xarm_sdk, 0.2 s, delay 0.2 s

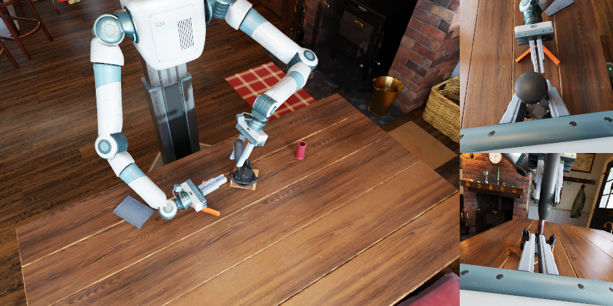R 558 -37 92, -9 100 1, 100 9 0, 8. L 564 29 183, 4 -49 -87, -100 -9 0, 37. Base. Camera 1318 -409 1220, -58 31 -75, 49 87 -2
right.set_servo_cartesian([557.8, -36.7, 92.4, -4.5, -89.2, -80.6])
right.set_gripper_position(54)
left.set_servo_cartesian([564.3, 29.2, 183.1, 180.0, -29.6, -84.7])
left.set_gripper_position(244)
base.move(0.0, 0.0, 0.0)

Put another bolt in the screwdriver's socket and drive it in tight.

right.set_servo_cartesian([557.6, -36.6, 92.5, -3.4, -89.2, -81.6])
right.set_gripper_position(60)
left.set_servo_cartesian([564.4, 28.9, 180.0, 180.0, -29.7, -84.9])
left.set_gripper_position(0)
base.move(0.0, -0.1, 0.0)
